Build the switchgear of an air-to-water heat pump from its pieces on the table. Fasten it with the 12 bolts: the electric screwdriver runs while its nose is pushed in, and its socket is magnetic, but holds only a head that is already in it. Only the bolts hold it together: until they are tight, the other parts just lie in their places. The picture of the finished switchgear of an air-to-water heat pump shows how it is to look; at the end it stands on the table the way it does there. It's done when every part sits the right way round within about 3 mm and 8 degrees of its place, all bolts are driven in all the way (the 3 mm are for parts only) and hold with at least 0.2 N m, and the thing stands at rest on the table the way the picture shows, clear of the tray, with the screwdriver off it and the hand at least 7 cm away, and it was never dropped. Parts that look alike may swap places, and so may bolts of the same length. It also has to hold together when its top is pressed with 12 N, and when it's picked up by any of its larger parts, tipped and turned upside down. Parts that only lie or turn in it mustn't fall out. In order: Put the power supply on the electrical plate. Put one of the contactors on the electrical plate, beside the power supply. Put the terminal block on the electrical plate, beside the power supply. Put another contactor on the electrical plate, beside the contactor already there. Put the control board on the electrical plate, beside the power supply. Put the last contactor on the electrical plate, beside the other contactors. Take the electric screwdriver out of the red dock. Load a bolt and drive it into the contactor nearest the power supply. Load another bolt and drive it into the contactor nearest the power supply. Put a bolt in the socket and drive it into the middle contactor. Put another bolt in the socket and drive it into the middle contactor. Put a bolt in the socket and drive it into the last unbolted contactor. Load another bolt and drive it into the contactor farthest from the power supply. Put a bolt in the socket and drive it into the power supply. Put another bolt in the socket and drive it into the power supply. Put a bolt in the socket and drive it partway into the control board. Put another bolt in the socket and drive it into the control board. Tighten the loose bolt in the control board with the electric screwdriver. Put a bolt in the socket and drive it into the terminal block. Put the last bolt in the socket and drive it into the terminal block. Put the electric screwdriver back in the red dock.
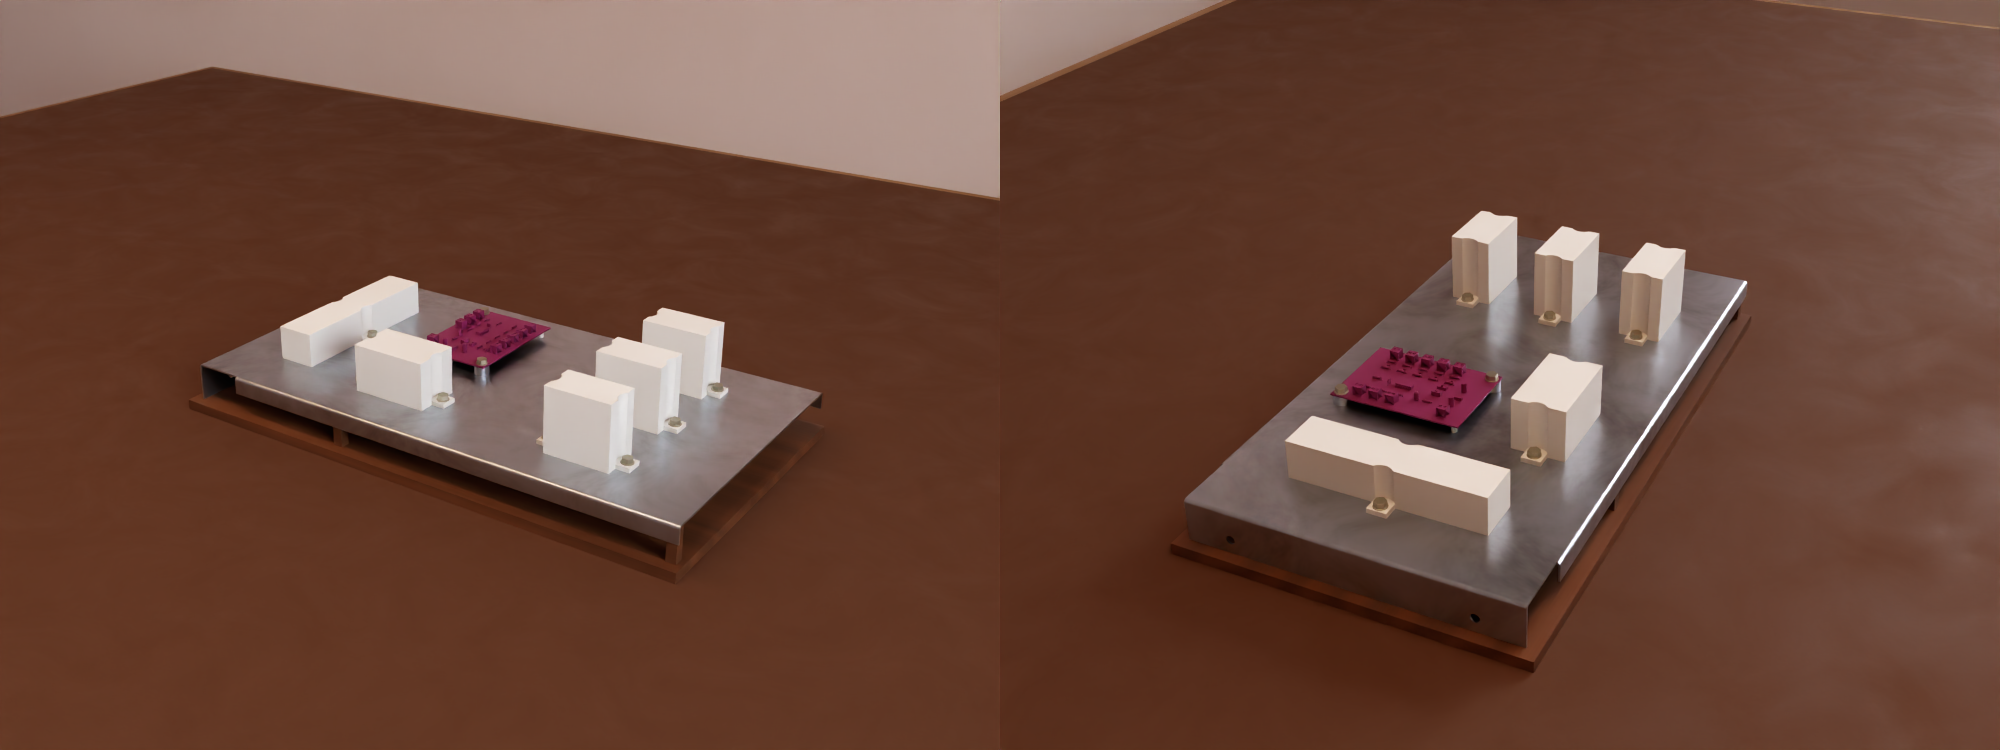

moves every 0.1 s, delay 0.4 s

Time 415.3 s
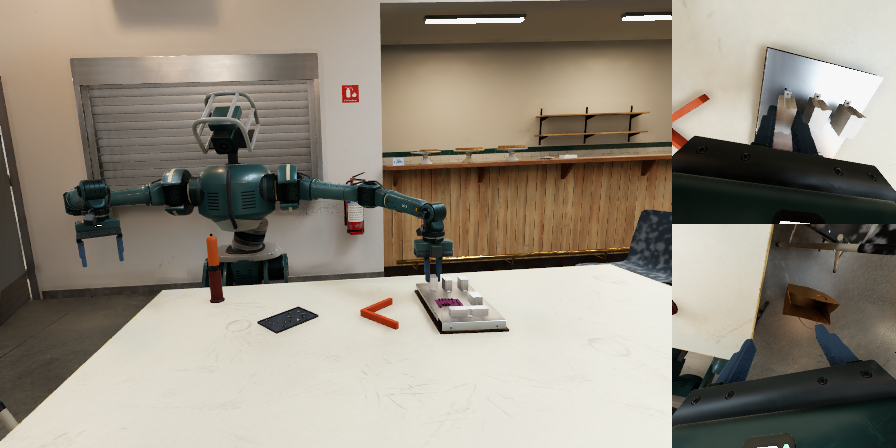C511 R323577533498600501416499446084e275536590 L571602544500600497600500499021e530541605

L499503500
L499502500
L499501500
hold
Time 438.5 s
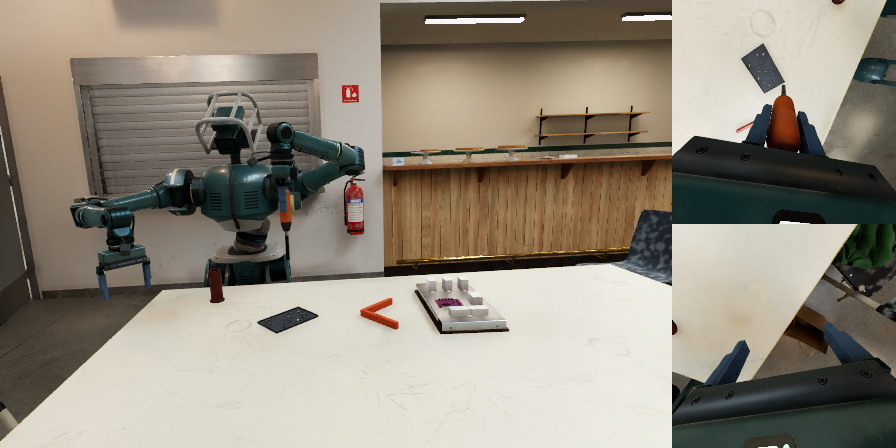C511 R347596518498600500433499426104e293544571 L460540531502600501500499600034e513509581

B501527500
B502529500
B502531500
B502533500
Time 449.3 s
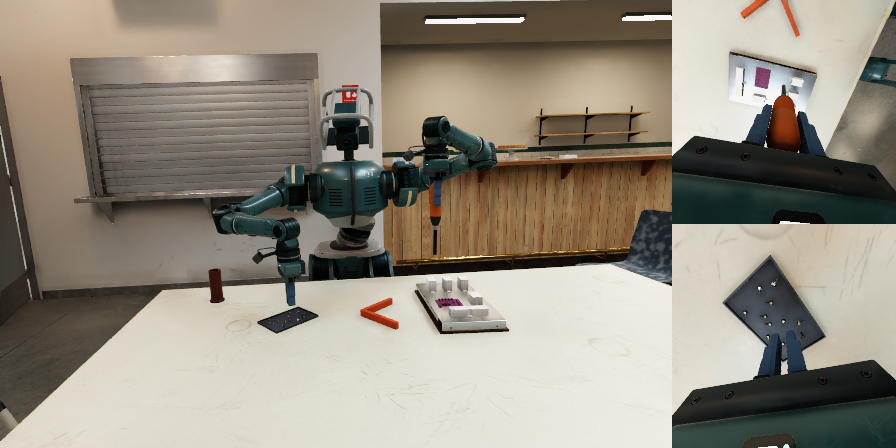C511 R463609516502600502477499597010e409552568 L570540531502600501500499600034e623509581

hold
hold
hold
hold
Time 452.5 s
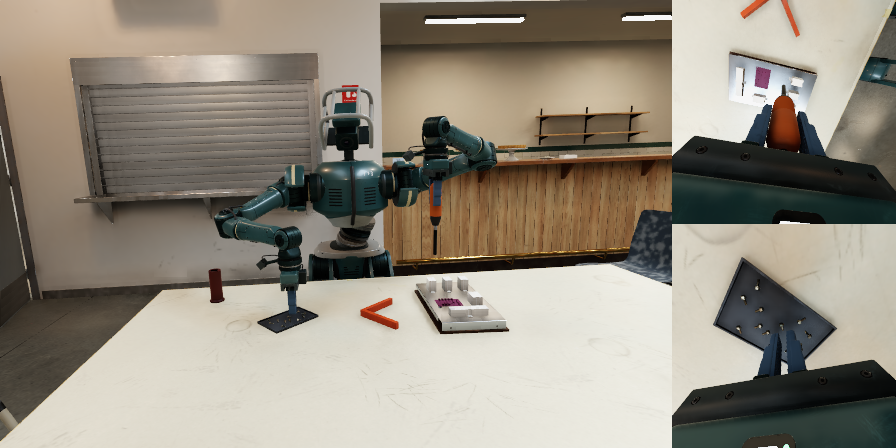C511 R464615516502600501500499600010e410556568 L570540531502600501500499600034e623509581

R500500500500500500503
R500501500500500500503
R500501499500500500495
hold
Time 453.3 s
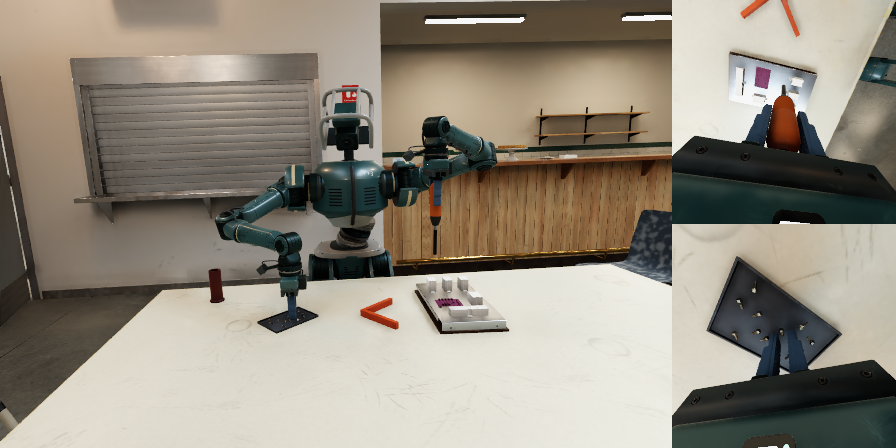C511 R464619516502600501500499600011e411557569 L570540531502600501500499600034e623509581

R498501501
R497502501
R497503500
R497503500
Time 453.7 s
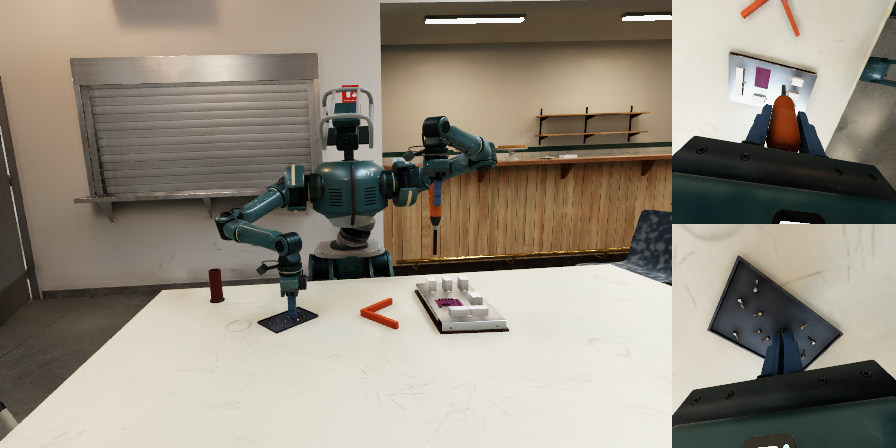C511 R464619516502600501500499600004e411557568 L570540531502600501500499600034e623509581

hold
R498503500500500501495
hold
hold
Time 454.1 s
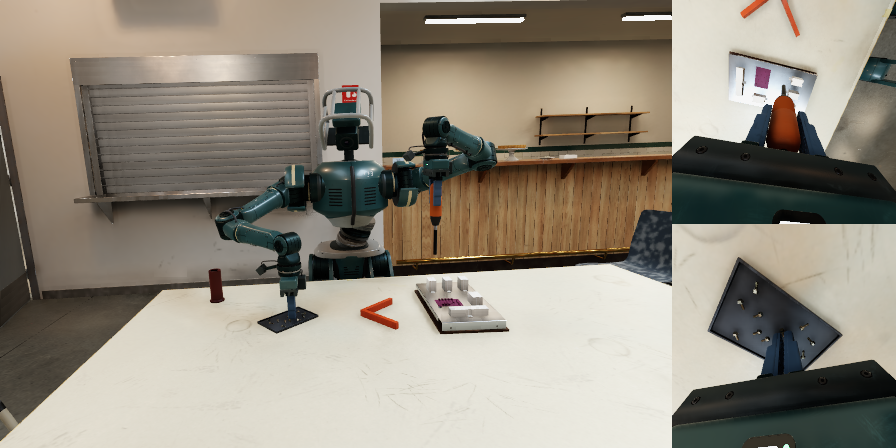C511 R463619516503600501500499600004e410557569 L570540531502600501500499600034e623509581

hold
hold
hold
hold
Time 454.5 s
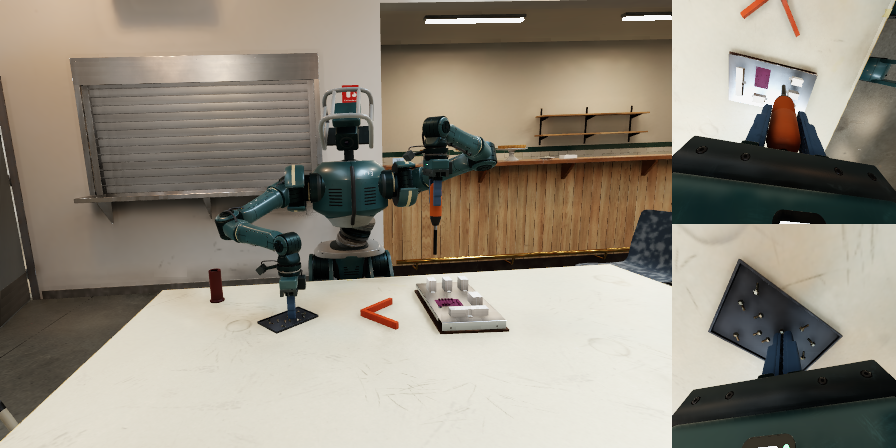C511 R463619516502600501499499600002e410557569 L570540531502600501500499600034e623509581

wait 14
R499502500
R498497500
R498490500
R500479499
R504471500500497498500
R514472503500486493500
R525478505499473488500
R534487506496462484500
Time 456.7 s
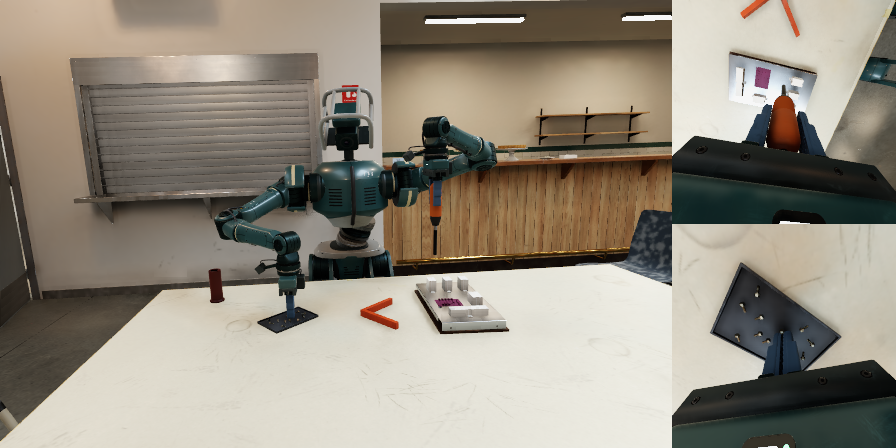C511 R462617516502600501500499600002e410557569 L570540531502600501500499600034e623509581

R540493507493457481500
R542496507490456480500
R542496506486456479500
R541496507483457479500
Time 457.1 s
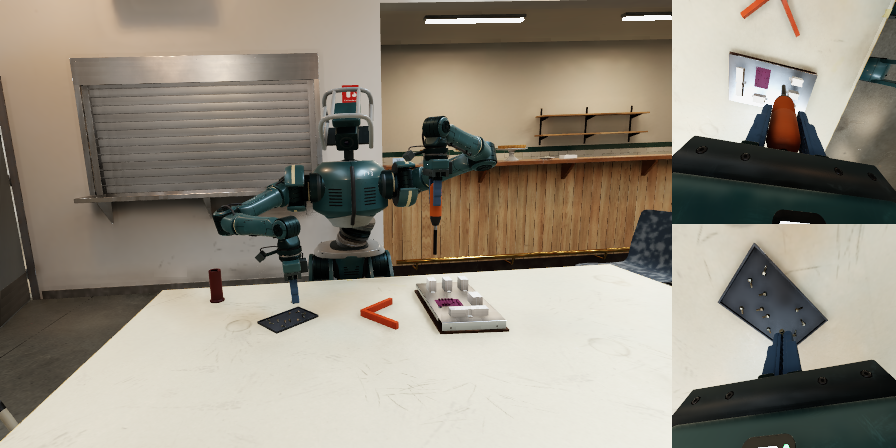C511 R468607517511599502480500598002e409554568 L570540531502600501500499600034e623509581

R541496507480458478500
R540495507477460479500
R539495507474462479500
R540495507471464479500
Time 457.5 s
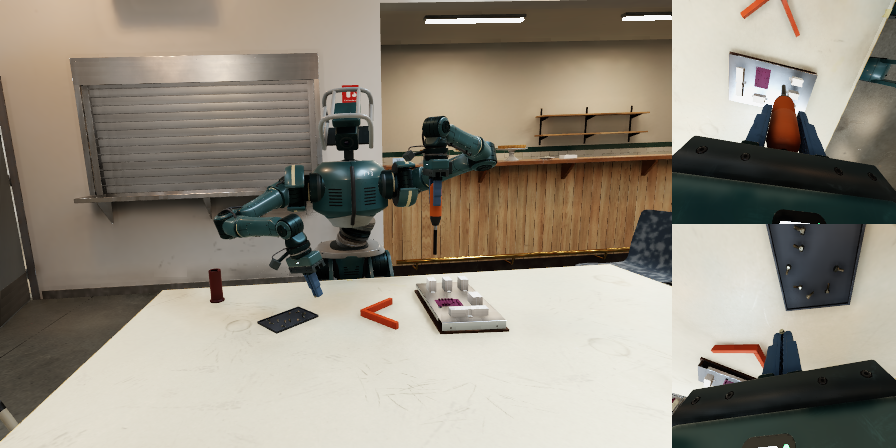C511 R485604520537593504429525566002e410557569 L570540531502600501500499600034e623509581

R540495507468467478500
R539494507466469478500
R538494507464471478500
R538494507462475479500
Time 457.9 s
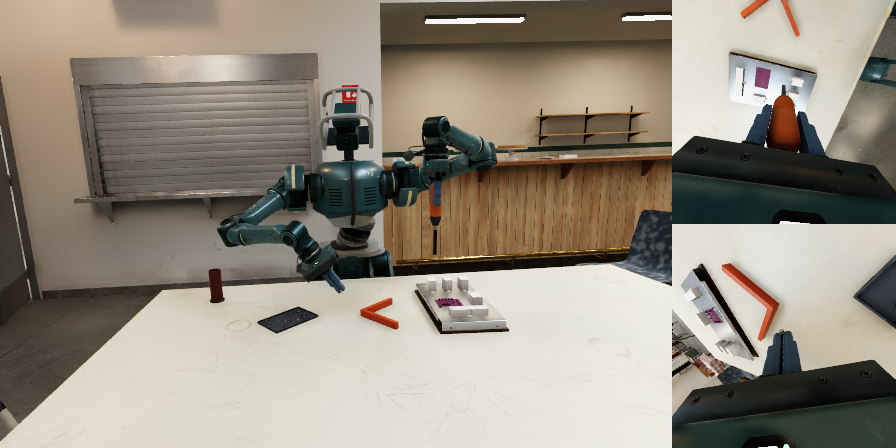C511 R503602523562579505421561504002e412565571 L570540531502600501500499600034e623509581

R539494507459477478500 L498499500
R538493507459481479500 L490500500
R538493507459484479500 L478501500
R533495506465489482500 L463502500
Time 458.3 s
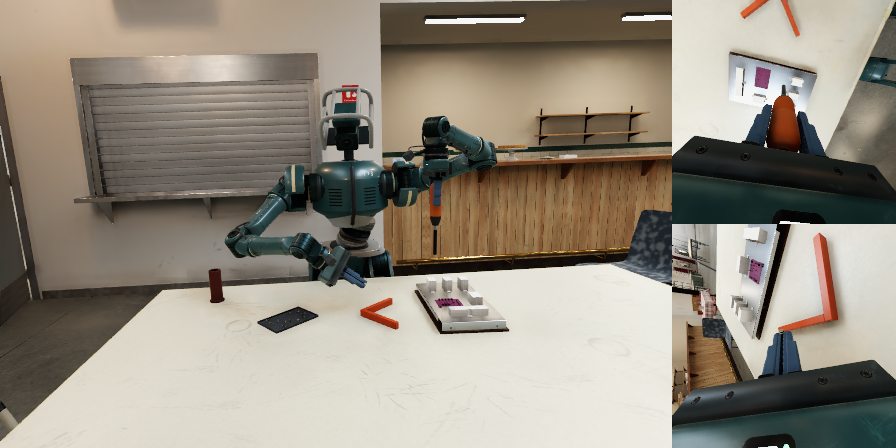C511 R520599526582558505456568441002e418575573 L570540531502600501500499600034e623509581

R529498505473493487500 L454504499
R525500504483496492500 L455507499
R520500502491499496500 L464510500
R512500501 L479513501e489499492
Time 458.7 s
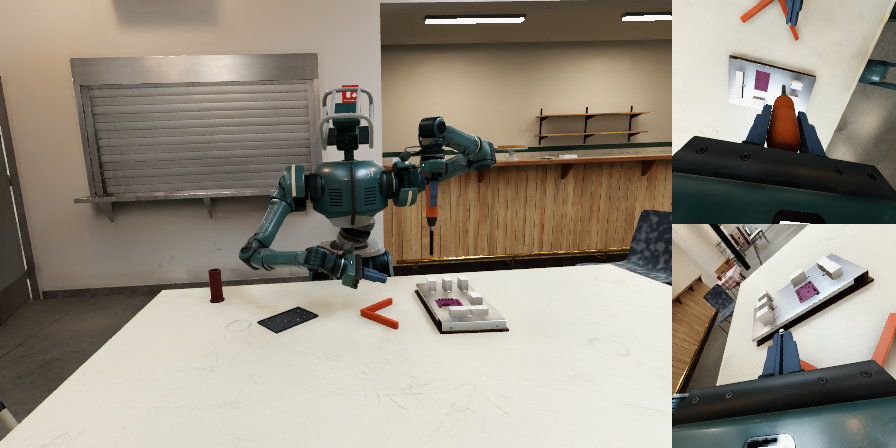C511 R536596529595532504495528404002e429587577 L566540531502600501500499600034e621508579

R504500501499500500500 L491514501
L498509501
hold
L501499500
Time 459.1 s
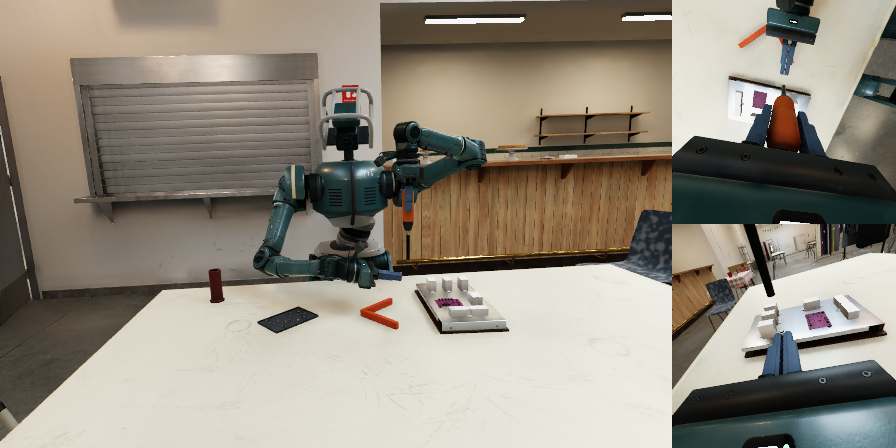C511 R547596531598519504504501400002e438593580 L548544530502600501500499600034e610507571

hold
R500500500
hold
hold
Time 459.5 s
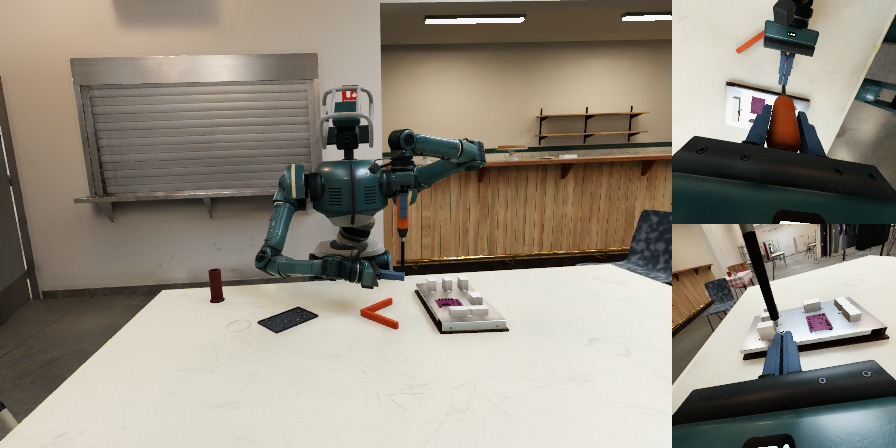C511 R548596531598519504504500400002e439593580 L546548531502600501500499600034e610508570

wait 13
L500500500
L500505499
L500510498
L499510498
R500499500 L499508499
L500507500
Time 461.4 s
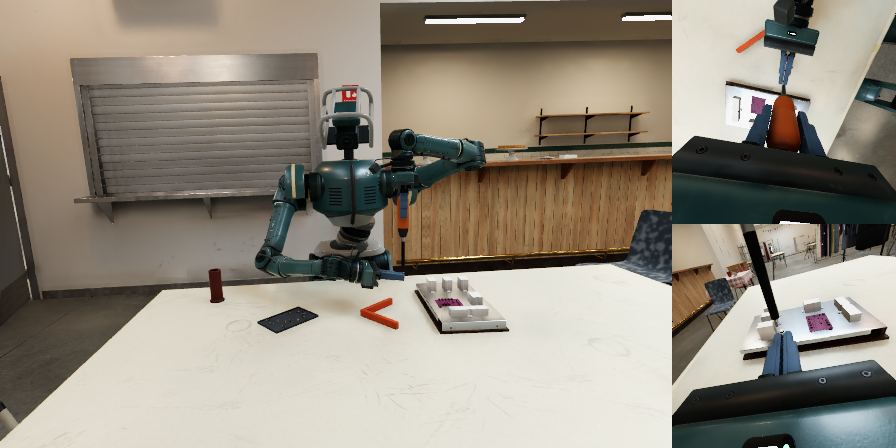C511 R548596531598519504504500400002e439593580 L546548530502600501500499600034e610508570

L500506500
L500507500
L499507501
hold
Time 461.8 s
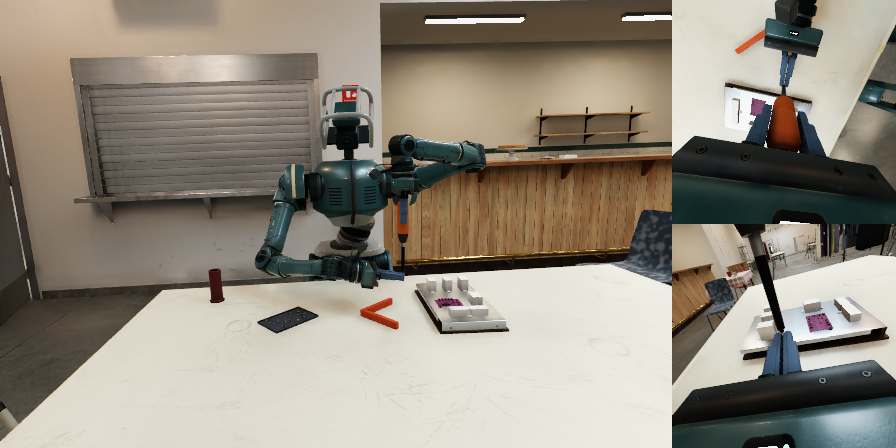C511 R548596531598519504504500400002e439593580 L546552530502600501500499600034e610510569

hold
L500503500500500500500
hold
L500503501
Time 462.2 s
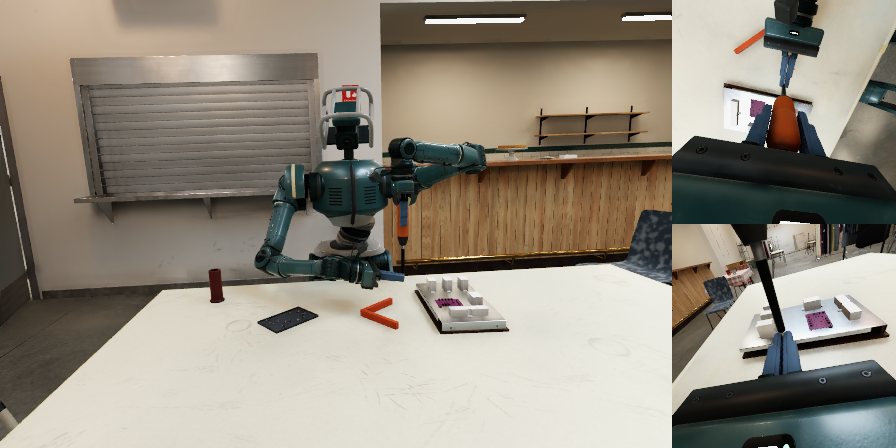C511 R548597531598520504504500400002e439593580 L546554530502600501500499600034e610511569

L500502501
L499498501
L499496500
L499497500
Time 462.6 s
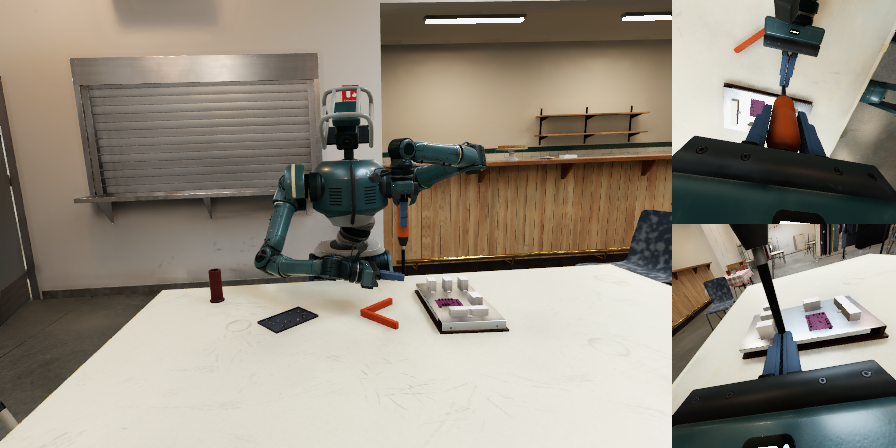C511 R548596531598520504504500400002e439593580 L546554530503600501500499600034e610511569

hold
hold
L499500501
hold
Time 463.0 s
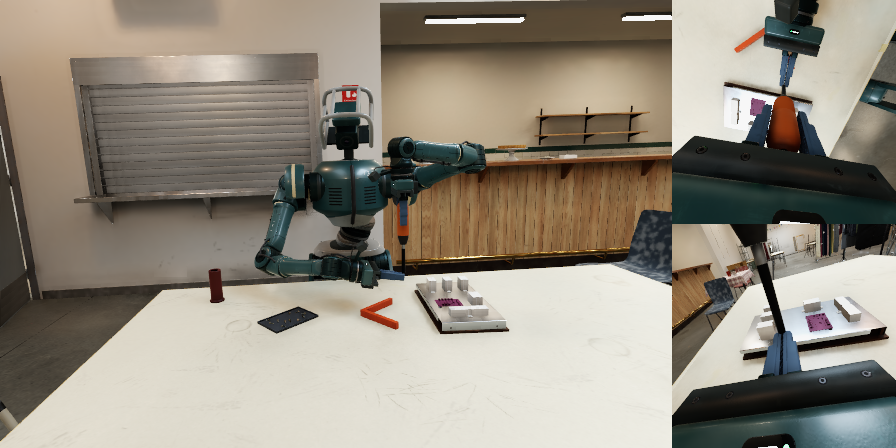C511 R548595531598520504504500400001e439593580 L546553530503600501500499600034e610510569

hold
hold
hold
hold
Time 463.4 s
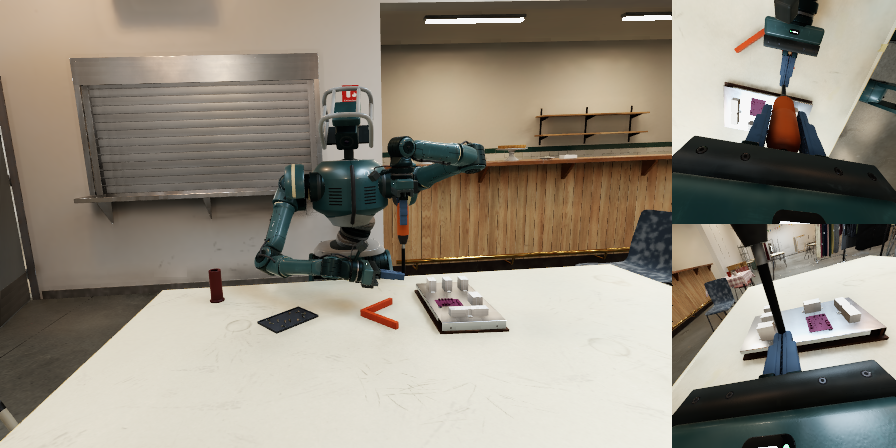C511 R548595531598519504504500400001e439593580 L546553530503600501500499600034e610510569

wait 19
R500500500500500500515
R500500500500500500509
hold
hold
hold
hold
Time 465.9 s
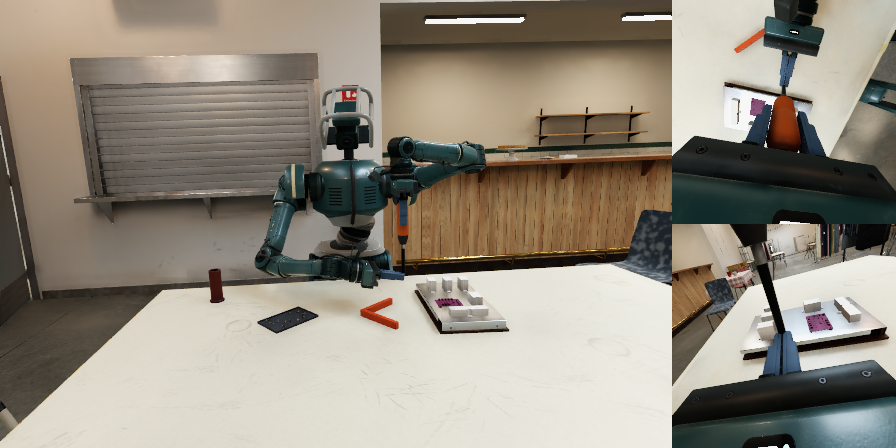C511 R548596531598519504504500400005e439593580 L545553530503600501500499600034e610510569

hold
L500494500
L501487501
R494500500 L507485504
R485500499 L518490508
R476502499498500504500 L532495513
R471504499496500509500 L542498516
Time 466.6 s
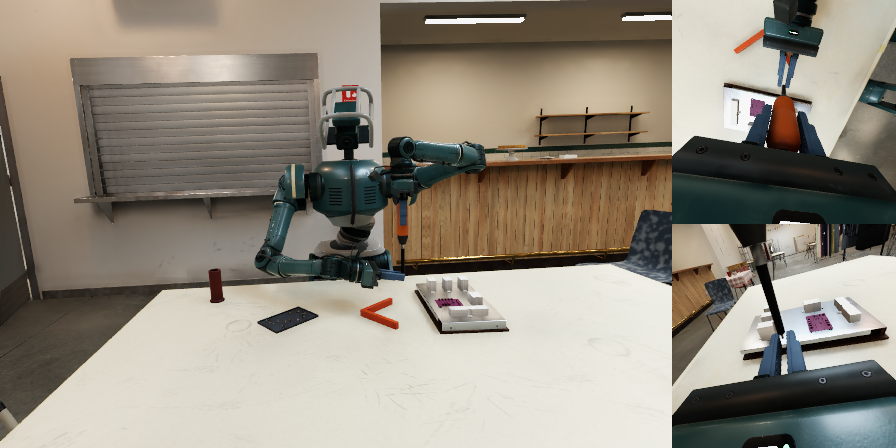C511 R548596531598519504504500400009e439593580 L545553530502600501500499600034e610510569

R464506498492501518500 L547499518
R456509496488501527500 L548499519e535507533
R449512495486499533500 L547499520
R442514495486497538500 L548499521
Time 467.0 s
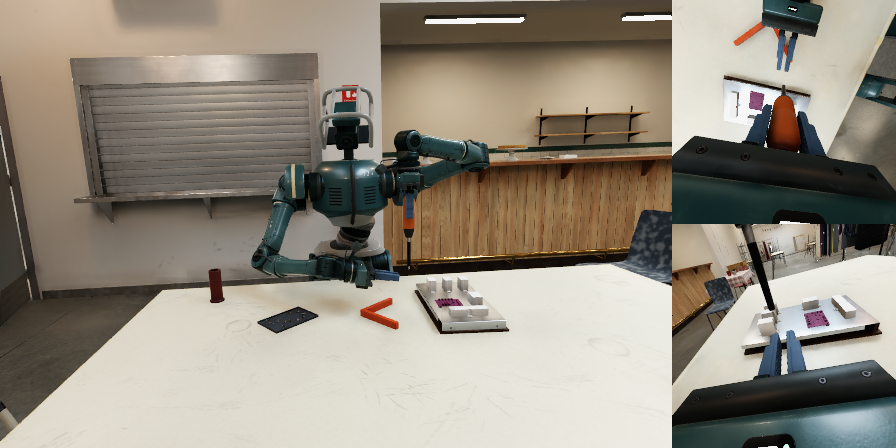C511 R542596530598521503504499400009e435592581 L553548533502600501500499600034e616510573

R439513494487496540500 L548500520
R436512492487495541500 L547501518
R436511492490493541500 L538507514
R435510493492492542500 L526514509
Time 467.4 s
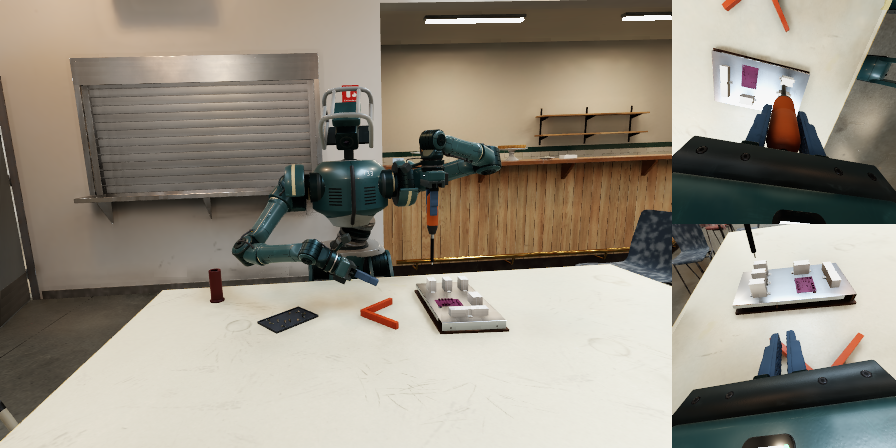C511 R524600529584554497506485401009e419580577 L573549541502600501500499600034e631513587

R437508495494492541500 L514518504
R439507497496492541500 L505518501
R446506497498492537500 L501513500
R456507497500493530500
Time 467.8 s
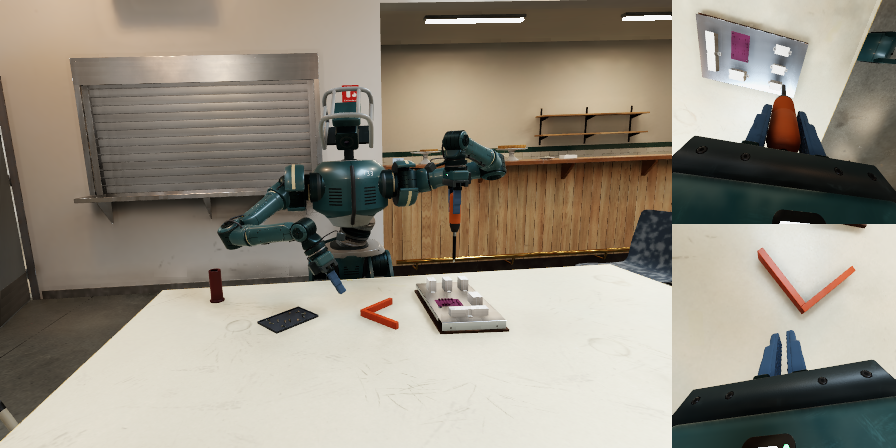C511 R498605526541590487526475407009e411565572 L591550549502600501500499600034e641520602

R470511498501495521500
R485515499501498511500
R495514500500499504500
hold
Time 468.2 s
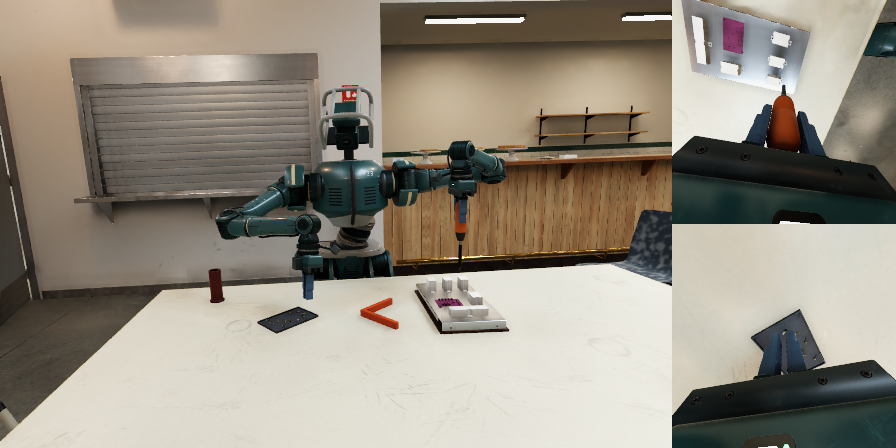C511 R472608523489598481547489412009e411556568 L595557550502600501500499600034e643523606

R500501500500500500500
hold
hold
hold
